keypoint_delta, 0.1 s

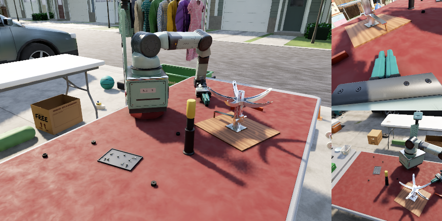R 255 518 1345, 9 24 -97, -100 0 -9, 6. Camera 548, 0 40 92, 100 -1 0

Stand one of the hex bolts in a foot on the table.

R500500500515500501485500499
